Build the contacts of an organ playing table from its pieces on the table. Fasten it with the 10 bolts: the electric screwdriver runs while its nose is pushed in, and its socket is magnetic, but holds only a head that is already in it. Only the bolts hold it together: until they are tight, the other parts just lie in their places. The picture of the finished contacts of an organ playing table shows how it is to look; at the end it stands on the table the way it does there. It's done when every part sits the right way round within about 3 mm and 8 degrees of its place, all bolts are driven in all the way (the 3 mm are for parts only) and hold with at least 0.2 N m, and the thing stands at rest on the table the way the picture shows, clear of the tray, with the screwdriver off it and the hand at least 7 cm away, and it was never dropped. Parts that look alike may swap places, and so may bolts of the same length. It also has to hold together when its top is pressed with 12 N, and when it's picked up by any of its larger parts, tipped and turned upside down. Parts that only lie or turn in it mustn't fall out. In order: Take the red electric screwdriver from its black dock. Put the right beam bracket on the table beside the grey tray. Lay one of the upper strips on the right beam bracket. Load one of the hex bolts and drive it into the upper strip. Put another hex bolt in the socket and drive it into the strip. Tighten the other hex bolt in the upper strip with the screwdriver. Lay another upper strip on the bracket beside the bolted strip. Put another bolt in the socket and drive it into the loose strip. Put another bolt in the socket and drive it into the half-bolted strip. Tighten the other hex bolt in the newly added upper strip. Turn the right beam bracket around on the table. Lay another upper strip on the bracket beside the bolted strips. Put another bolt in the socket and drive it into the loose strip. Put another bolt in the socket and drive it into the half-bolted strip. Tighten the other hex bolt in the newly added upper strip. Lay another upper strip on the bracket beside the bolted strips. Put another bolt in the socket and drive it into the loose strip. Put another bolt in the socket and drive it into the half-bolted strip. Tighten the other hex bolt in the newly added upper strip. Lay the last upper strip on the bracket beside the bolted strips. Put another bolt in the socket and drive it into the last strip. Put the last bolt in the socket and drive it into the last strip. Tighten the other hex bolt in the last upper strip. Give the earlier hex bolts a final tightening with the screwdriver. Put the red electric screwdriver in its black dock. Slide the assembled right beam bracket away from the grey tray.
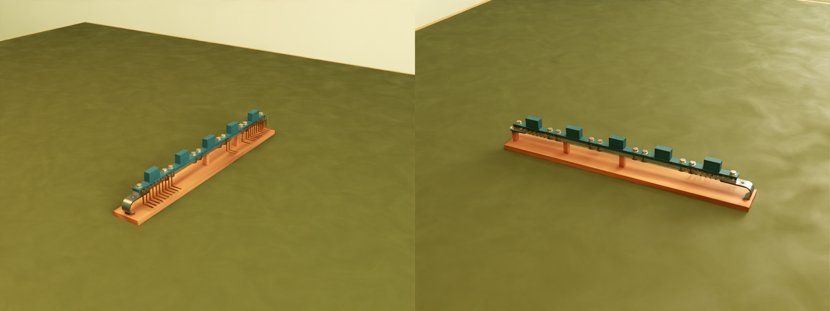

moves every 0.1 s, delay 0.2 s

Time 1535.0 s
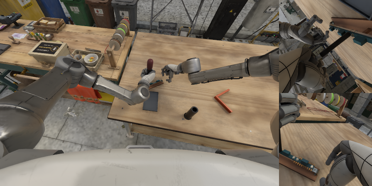C558 R541666379478597490456499590021t515525622i517577623m507547580r489544571e614565311 L502642380464506593407491465000t523433613i522455568m506457569r489460563e421591327 E500558

hold
Li500497496
hold
hold
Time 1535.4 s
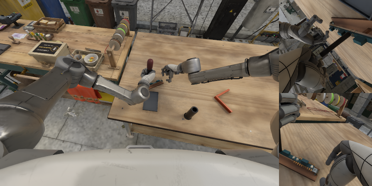C558 R541666379478597490456499590021t515525622i517577623m507547580r489544571e614565311 L502642380464506593407491465000t523433613i522455568m506457569r489460563e421591327 E500558

hold
hold
hold
hold
